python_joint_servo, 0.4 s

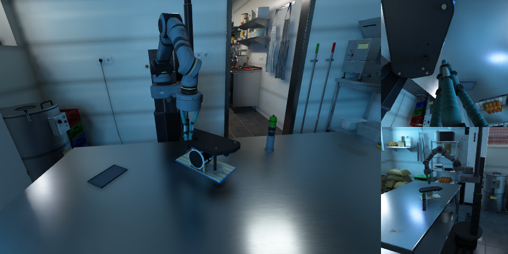R joints 3 -24 44 95 -17 55 -97, 564 117 175, -9 -7 -99, 96 26 -11, 7. Torso joints 823. Base. Camera 1293 115 512, -93 2 -37, 4 100 -5
arm.servo_j([0.046, -0.420, 0.767, 1.665, -0.302, 0.961, -1.689])
arm.gripper.move(0.007)
torso.move(0.823)
base.move(0.000, 0.000, 0.000)

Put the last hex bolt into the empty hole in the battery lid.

arm.servo_j([-0.089, -0.422, 0.872, 1.401, -0.382, 1.225, -2.068])
arm.gripper.move(0.004)
